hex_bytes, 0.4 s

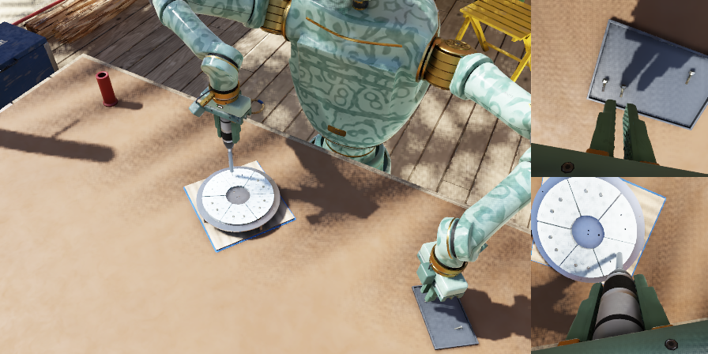R -92 788 841, 1 100 0, -87 1 50, 33. L 357 930 488, -1 100 0, 22 0 -98, 10. Base. Camera 976, 0 75 66, 100 0 0

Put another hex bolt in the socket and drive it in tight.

800800800800800800CB680280285E7FF8177FCE8B800800800
